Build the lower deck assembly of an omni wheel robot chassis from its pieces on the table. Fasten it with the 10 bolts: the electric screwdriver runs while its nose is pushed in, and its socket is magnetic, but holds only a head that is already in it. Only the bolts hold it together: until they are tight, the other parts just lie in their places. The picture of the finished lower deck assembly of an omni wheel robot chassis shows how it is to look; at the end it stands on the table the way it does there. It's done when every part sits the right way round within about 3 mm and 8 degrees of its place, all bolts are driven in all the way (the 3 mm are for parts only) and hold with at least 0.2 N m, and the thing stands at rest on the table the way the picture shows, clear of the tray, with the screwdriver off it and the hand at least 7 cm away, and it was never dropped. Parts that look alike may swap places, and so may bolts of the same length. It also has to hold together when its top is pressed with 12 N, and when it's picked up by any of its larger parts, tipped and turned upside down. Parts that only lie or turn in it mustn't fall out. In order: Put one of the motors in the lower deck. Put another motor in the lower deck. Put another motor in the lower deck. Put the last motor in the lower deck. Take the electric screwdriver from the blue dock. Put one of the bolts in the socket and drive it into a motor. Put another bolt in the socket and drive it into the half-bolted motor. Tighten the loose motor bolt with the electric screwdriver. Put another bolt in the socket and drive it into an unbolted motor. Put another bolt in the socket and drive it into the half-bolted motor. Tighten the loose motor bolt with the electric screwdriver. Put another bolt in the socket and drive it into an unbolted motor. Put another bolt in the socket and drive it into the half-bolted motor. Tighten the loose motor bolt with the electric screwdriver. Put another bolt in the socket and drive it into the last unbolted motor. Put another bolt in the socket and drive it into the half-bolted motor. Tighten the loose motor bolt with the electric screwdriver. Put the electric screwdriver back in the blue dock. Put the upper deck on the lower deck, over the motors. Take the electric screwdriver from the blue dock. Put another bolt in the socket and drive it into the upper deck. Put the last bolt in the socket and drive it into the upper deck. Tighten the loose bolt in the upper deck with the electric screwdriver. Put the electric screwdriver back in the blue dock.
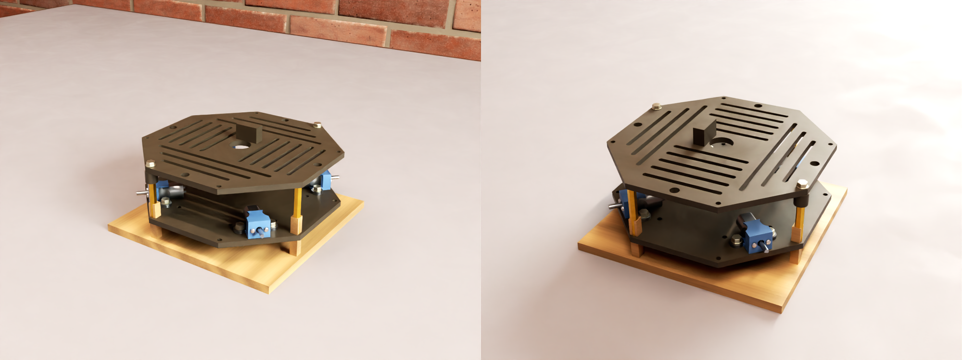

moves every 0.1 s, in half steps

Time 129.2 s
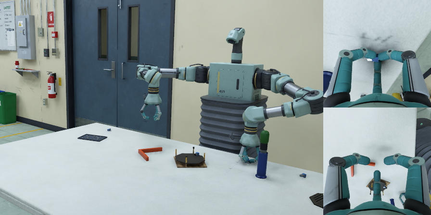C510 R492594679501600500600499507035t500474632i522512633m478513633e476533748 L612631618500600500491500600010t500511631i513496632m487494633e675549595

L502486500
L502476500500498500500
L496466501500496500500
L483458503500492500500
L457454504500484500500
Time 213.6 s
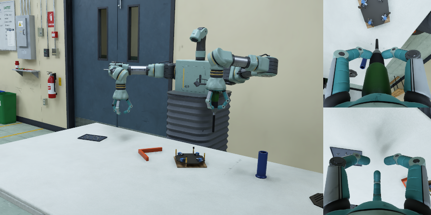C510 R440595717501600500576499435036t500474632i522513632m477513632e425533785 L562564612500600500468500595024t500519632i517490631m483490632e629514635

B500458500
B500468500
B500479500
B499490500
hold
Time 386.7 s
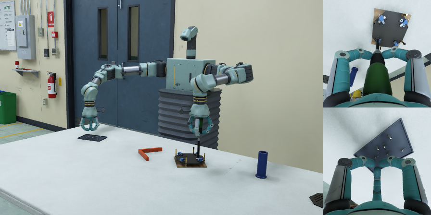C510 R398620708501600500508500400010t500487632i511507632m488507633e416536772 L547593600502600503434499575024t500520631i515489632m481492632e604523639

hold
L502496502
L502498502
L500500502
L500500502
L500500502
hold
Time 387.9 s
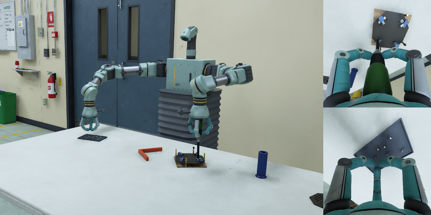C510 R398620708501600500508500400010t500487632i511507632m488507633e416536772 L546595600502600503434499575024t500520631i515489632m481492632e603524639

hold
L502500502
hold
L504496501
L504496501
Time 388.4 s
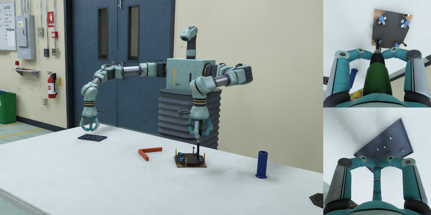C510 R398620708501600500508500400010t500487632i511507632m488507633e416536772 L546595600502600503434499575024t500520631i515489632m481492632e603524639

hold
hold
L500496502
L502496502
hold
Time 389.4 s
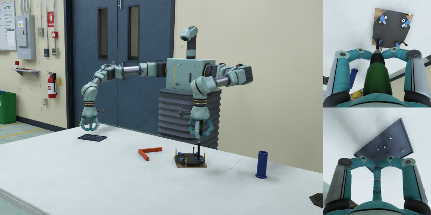C510 R398620708501600500508500400010t500487632i511507632m488507633e416536772 L547596600502600503434499575024t500520631i515489632m481492632e603525639

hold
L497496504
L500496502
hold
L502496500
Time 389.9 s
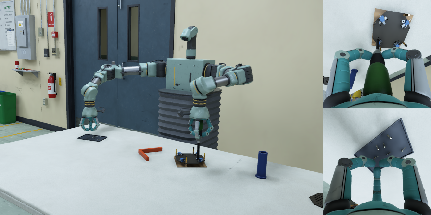C510 R398620708501600500508500400010t500487632i511507632m488507633e416536772 L547596600502600503434499575024t500520631i515489632m481492632e603525639

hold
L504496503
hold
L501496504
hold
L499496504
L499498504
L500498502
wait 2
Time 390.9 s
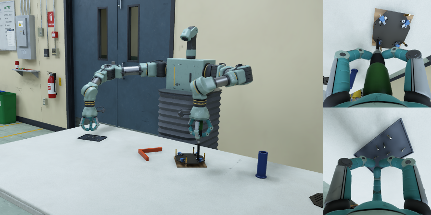C510 R398620708501600500508500400010t500487632i511507632m488507633e416536772 L547596600502600503434499575024t500520631i515489632m481492632e603525639

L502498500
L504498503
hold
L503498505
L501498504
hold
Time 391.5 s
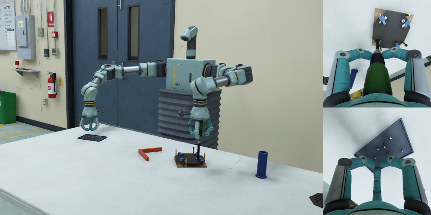C510 R398620708501600500508500400010t500487632i511507632m488507633e416536772 L547596600502600503434499575024t500520631i515489632m481492632e603525639

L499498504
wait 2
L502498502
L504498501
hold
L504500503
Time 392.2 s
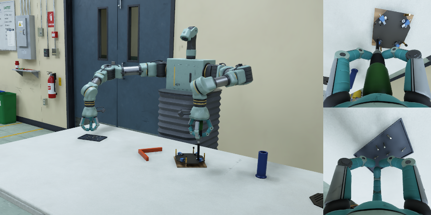C510 R398620708501600500508500400010t500487632i511507632m488507633e416536772 L547596600502600503434500575024t500520631i515489632m481492632e603525639

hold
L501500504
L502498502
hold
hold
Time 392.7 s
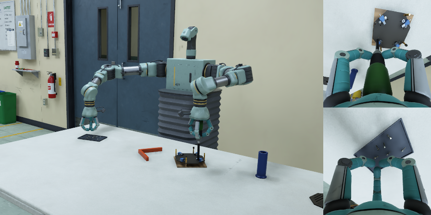C510 R398620708501600500508500400010t500487632i511507632m488507633e416536772 L547596600502600503434499575024t500520631i515489632m481492632e603525639

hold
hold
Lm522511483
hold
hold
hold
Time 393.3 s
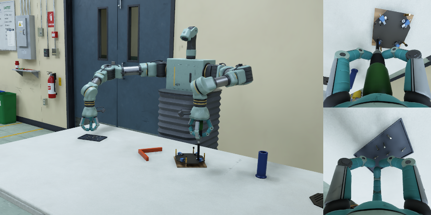C510 R398620708501600500508500400010t500487632i511507632m488507633e416536772 L547596600502600503434499575024t500520631i515489632m481493632e603525639

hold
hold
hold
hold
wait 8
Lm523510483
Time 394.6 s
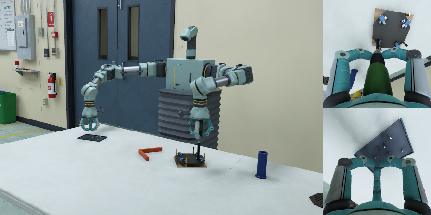C510 R398620708501600500508500400010t500487632i511507632m488507633e416536772 L547596600502600503434499575024t500520631i515489632m481493632e603525639

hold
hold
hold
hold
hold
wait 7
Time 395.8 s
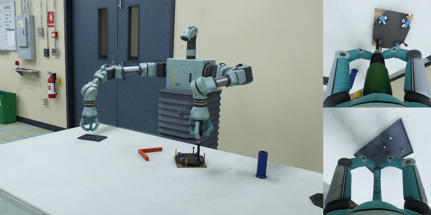C510 R398620708501600500508500400010t500487632i511507632m488507633e416536772 L547596600502600503434499575024t500520631i515489632m481492632e603525639

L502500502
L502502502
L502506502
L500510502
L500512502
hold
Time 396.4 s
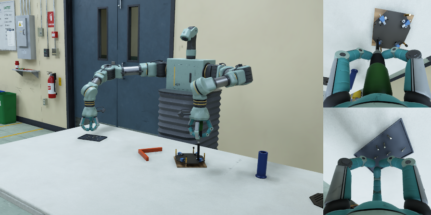C510 R398620708501600500508500400010t500487632i511507632m488507633e416536772 L547597600502600503434499575024t500520631i515489632m481492632e603525639

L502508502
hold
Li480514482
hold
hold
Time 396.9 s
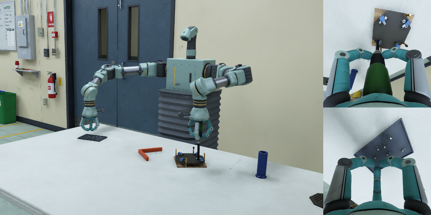C510 R398620708501600500508500400010t500487632i511507632m488507633e416537772 L547597600502600503434500575024t500520631i515489632m481492632e603525639

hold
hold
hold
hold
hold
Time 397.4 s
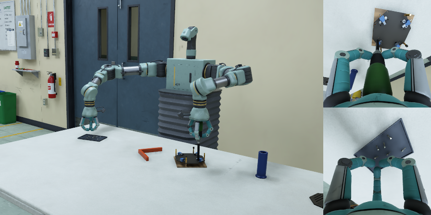C510 R398620708501600500508500400010t500487632i511507632m488507633e416537772 L547597600502600503434500575024t500520631i515489632m481492632e603525639

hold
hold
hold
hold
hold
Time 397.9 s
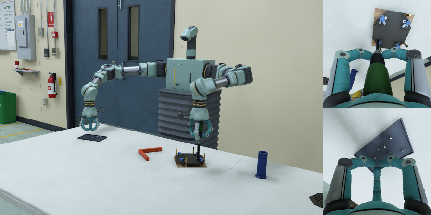C510 R398620708501600500508500400010t500487632i511507632m488507633e416536772 L547597600502600503434500575024t500520631i515489632m481492632e603526639

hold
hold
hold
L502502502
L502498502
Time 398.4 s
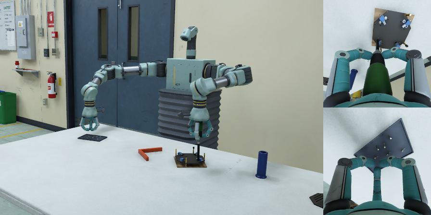C510 R398620708501600500508500400010t500487632i511507632m488507633e416536772 L547597600502600503434500575024t500520631i515489632m481492632e603526639

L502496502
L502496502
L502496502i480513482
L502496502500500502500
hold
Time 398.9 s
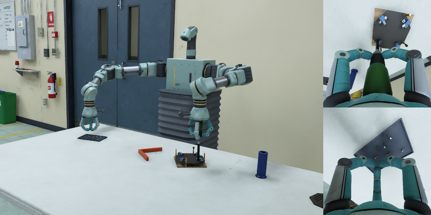C510 R398621708501600500508500400010t500487632i511507632m488507633e416536772 L547597600502600503434500575024t500520631i515489632m481492632e603525639

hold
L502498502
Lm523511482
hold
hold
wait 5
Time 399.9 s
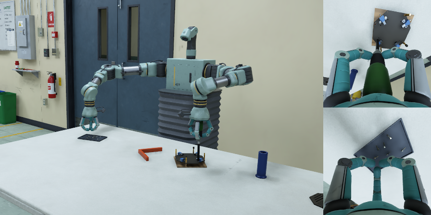C510 R398620708501600500508500400010t500487632i511507632m488507633e416536772 L547597600502600503434499575024t500520631i515489632m481492632e603525639

hold
hold
hold
hold
hold
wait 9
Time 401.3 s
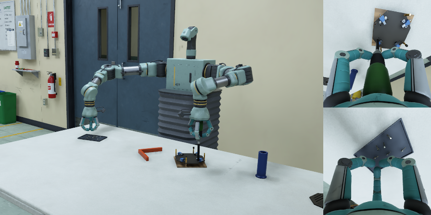C510 R398620708501600500508500400010t500487632i511507632m488507633e416536772 L547597600502600503434499575024t500520631i515489632m481493632e603525639

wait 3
R502500502 L500498502500500500500
R502506502 L497498504499500496500
R502516502500502500500 L491498504497500491500
R500528500500504500500 L482498507497500483500m523510482
R500536500500506500500 L472500509495502473500
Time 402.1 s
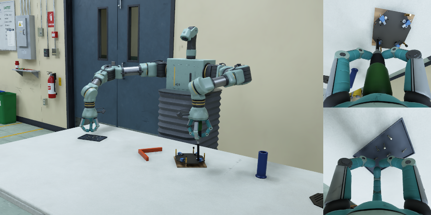C510 R398623708501600500508500400010t500487632i511507632m488507633e416538772 L546597600506600502434502575024t500520631i515489632m481492632e600525639

R500542498 L461502511493502462500
R500538500500504500500 L455506514492502456500
R502532500 L453508514491502452500
R502522500 L457508513492502456500
R502514502 L464506510493502462500
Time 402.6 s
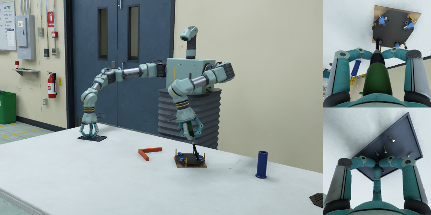C510 R398630708501600500505500400010t500487632i511507632m488507633e417543770 L538598602533594496439524575024t500520631i515489632m481492632e577523640

R502506502 L474500508495500473500
R502500502 L482494507497500483500
L489488504497500491500
L495488503
L498490502
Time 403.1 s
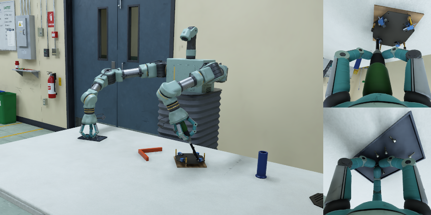C510 R397631708501600500505500400010t500487632i511507632m489507632e417543770 L534598603545589494443534575024t500520631i515489632m481492632e566523643

hold
Ri501500501
hold
hold
Rm499500501
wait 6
Rm499499502
hold
Rt500504501i497498501m503498501 L501494504
Rt500505500i496498500m504497500 L501488508502502502500
Rt500505500i495497500m505497500 L497476516503506505500
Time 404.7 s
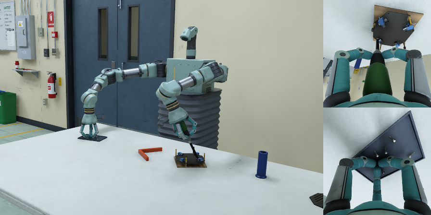C510 R397631707501600500505500400005t500489633i509505633m491505633e417543769 L534597603545589494443534575024t500520631i515489632m481492632e565523643

Rt500499500i495497500m500500499 L491458527506512509500
Rt500498500i496498500m498501500 L487438538508518512500
Rt500502499i498499498m503499498 L482420552511524516500
Rt500505497i496498496m507497496 L478408563514530521500
R502500502t500506497m507496496 L476402575516534523500
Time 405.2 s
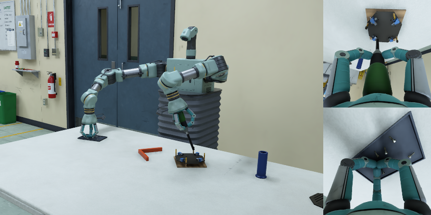C510 R397631708501600500505500400000t500491632i506503632m492504632e417543769 L531586610537593494450525583024t500520631i515489632m481492632e573513642

Rt500504498m505497497 L475402581518538526500
Rt500503499i497498498 L474402587517540528500
L472406588515544529500
L471410594515546529500
R502496502 L471418594513548531500
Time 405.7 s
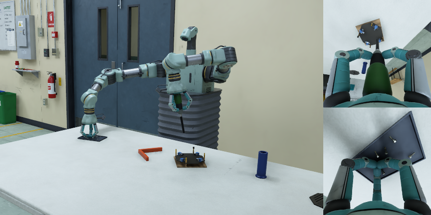C510 R397631708501600500505500400000t500492632i506504632m493504632e417543769 L524568627517598497473508596024t500520631i515489632m481492632e584503643

R502488500 L473428591511546528500
R502478500 L477440583509540528500
R502460500 L482458566506532521500
R506446499498498500500t500503498 L487470547503522515500
R515440495496492497500 L493482527503514509500
